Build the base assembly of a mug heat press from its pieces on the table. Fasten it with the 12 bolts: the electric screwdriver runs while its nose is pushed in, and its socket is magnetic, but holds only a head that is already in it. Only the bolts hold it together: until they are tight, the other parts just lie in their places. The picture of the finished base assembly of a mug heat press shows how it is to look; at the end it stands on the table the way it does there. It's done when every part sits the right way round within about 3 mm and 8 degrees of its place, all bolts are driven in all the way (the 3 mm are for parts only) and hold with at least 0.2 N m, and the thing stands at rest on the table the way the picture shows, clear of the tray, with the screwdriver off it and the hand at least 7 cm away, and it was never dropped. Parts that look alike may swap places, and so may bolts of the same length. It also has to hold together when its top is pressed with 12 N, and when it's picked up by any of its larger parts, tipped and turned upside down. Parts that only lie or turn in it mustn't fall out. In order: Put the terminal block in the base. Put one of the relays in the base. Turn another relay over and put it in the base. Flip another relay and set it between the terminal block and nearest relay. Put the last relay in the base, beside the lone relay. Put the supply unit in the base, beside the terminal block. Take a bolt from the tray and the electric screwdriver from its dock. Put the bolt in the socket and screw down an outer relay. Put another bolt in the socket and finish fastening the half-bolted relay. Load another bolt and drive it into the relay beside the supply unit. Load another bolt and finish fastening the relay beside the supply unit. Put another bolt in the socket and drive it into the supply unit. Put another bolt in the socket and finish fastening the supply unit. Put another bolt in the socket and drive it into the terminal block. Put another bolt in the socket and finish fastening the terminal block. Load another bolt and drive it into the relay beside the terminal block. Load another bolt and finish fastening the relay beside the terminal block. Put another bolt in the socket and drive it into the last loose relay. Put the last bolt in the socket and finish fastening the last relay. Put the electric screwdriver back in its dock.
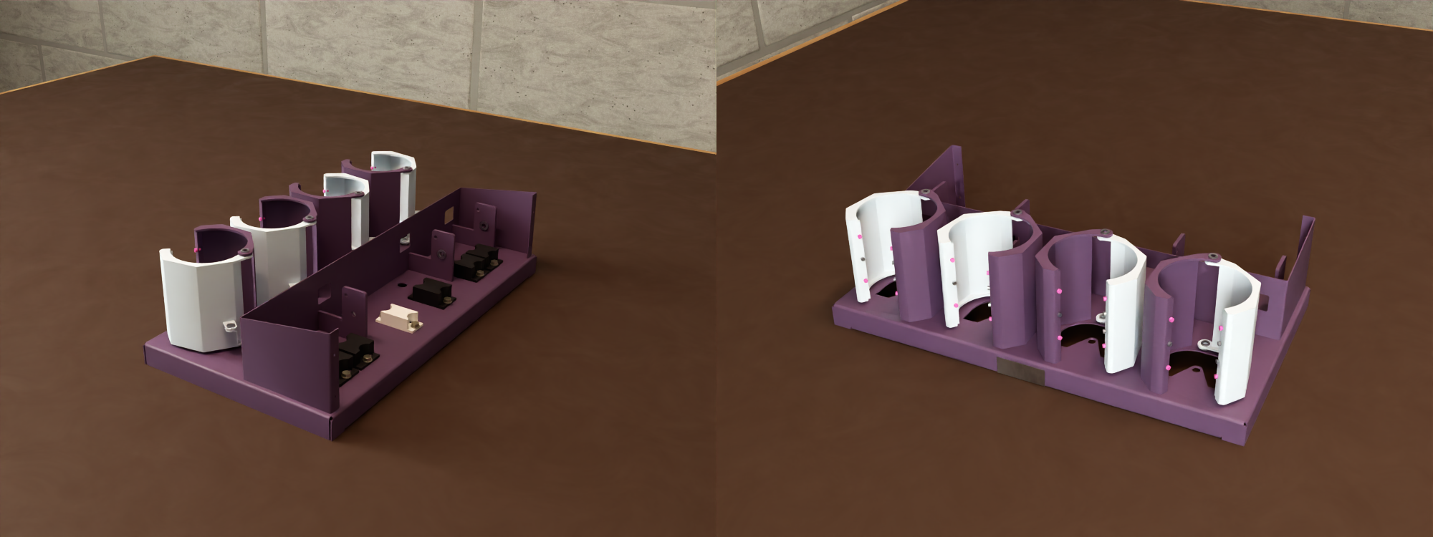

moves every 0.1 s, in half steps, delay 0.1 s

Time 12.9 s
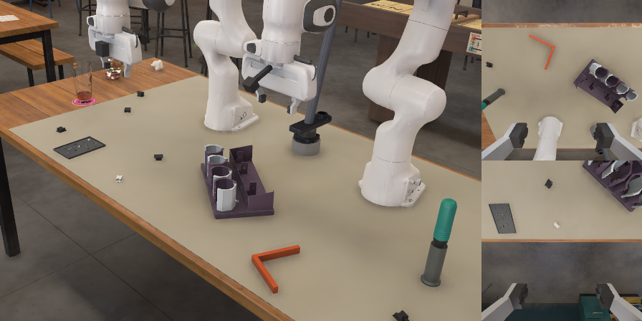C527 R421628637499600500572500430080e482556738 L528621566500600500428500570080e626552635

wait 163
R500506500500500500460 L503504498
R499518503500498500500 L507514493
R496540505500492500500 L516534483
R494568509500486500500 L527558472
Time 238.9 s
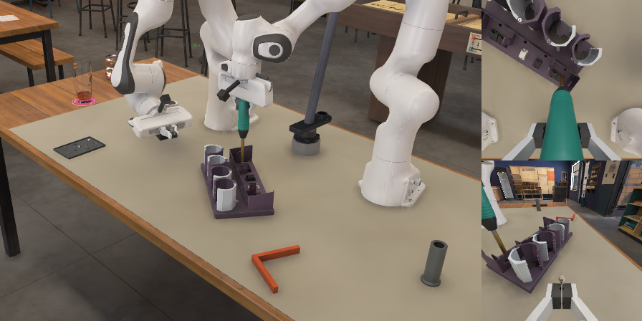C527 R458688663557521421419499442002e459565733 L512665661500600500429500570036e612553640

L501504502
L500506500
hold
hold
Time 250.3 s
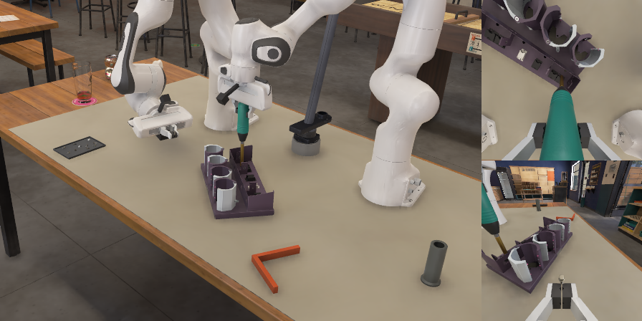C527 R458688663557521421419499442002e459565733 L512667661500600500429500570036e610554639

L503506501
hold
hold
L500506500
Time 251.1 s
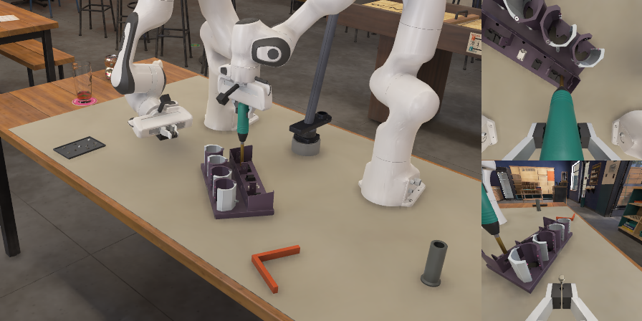C527 R458688663557521421419499442002e459565733 L512667661500600500429500570036e610554639

hold
L500506500
hold
hold
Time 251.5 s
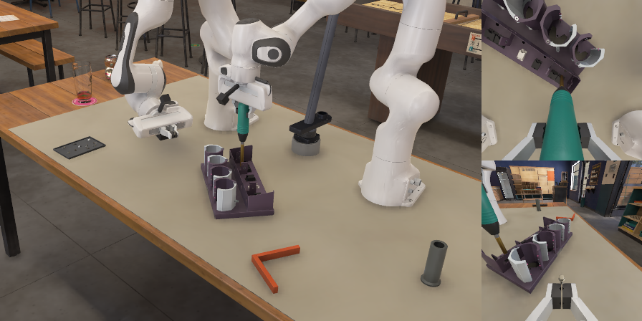C527 R458688663557521421419499442002e459565733 L512668661500600500429500570036e610554639

L502506499
hold
L503506501
hold
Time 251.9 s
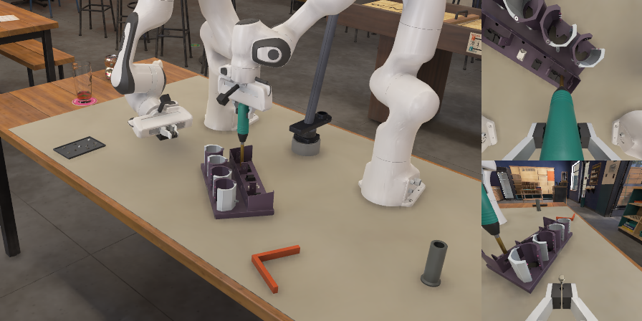C527 R458688663557521421419499442002e459565733 L512668661500600500429500570036e610554639

L500508500
hold
L502506499
hold
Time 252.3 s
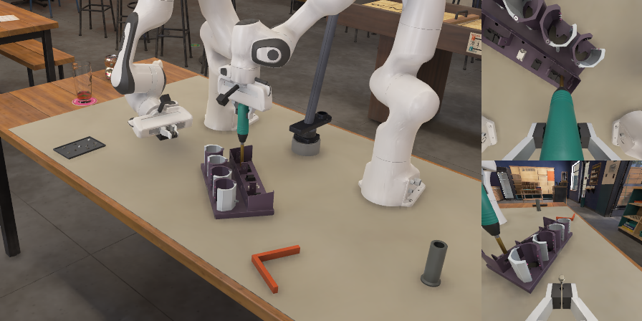C527 R458688663557521421419499442002e459565733 L512668661500600500429500570036e609554639

hold
hold
hold
hold
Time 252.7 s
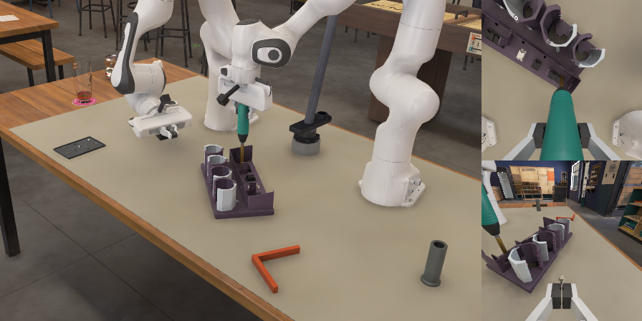C527 R458688663557521421419499442002e459565733 L512668661500600500429500570036e610554639

hold
hold
hold
hold
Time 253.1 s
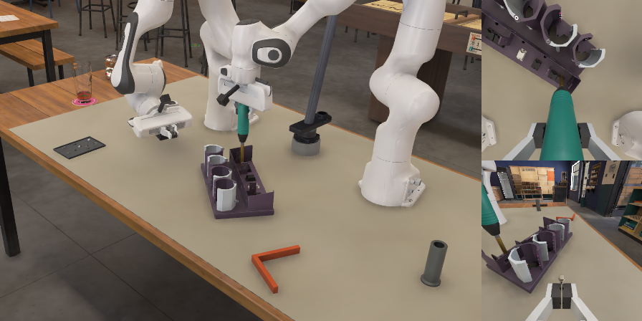C527 R458688663557521421419499442002e459565733 L512668661500600500428500570036e610554639

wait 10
L501504502
L501498502
L503488501
L503480501500498500500
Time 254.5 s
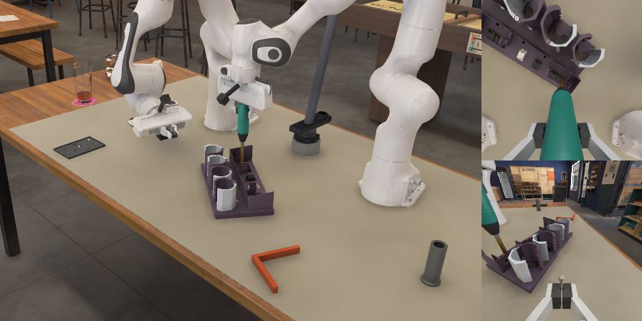C527 R458688663557521421419499442002e459565733 L512667661500600500429500570036e610554639

L498466501502496499500
L496446500502494499500
L490426499500492500500
L476412499500490500500
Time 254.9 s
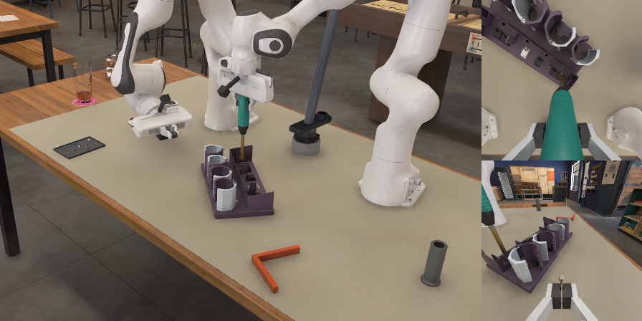C527 R458688663557521421419499442002e459565733 L512659661500600501426499567036e614553640

L460410499500486500500
L443414500500484500500
L434422503500482500500
L423440505500480500500
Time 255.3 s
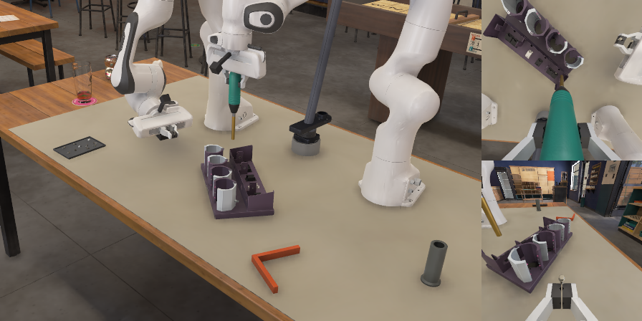C527 R458688663557521421419499442002e459565733 L502641661500600500420500559036e616553641

L414460509500480500500
L407478506500482500500
L402484502501484502500
L402488502501486502500
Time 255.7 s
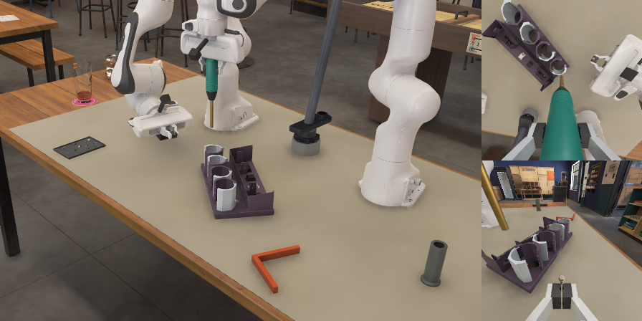C527 R458688663557521421419499442002e459565733 L484634662501600500412501547036e601556636

L403490503501488502500
L408492503501490502500
L418494501501492502500
L444502501
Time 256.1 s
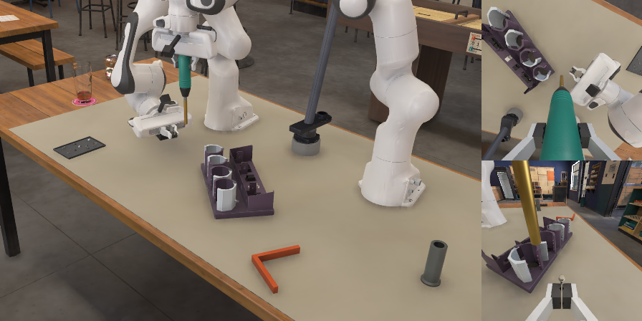C527 R458688663557521421419499442002e459565733 L464632663501600500408501539036e581564631

L472512503
L489510502499500503500
hold
hold
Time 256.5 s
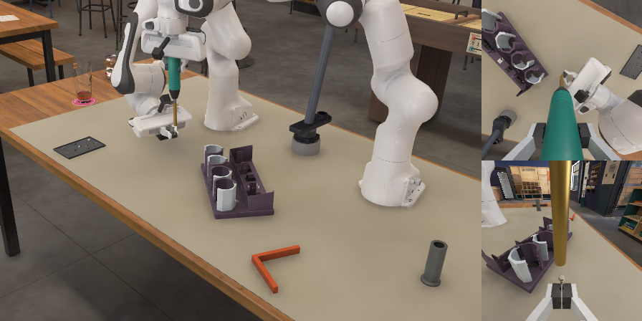C527 R458688663557521421419499442002e459565733 L458634663500600500407500538036e573569630

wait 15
L500498500
L498504501
L497514502
L498518504
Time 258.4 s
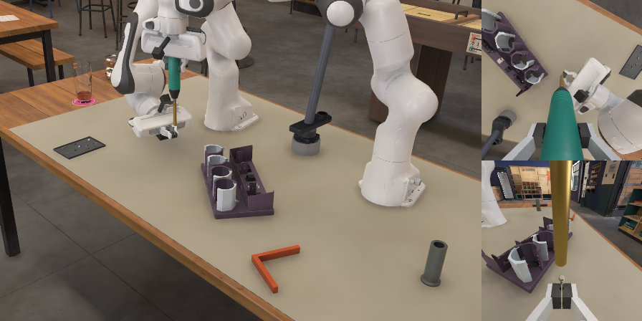C527 R458688663557521421419499442002e459565733 L458634663500600500407500538036e573569630

L499514503
L498508501
L499506498
L500504500
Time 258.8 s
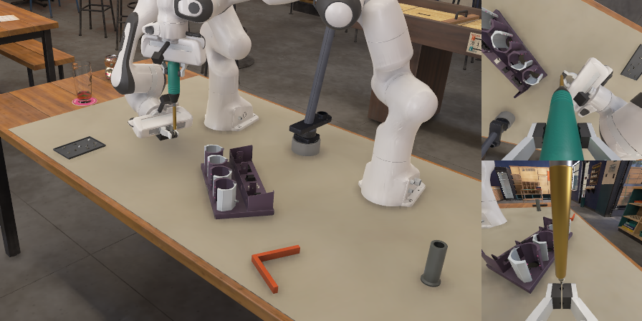C527 R458688663557521421419499442002e459565733 L458638663500600500407500538036e572570630

L500502500
hold
L500500500
hold
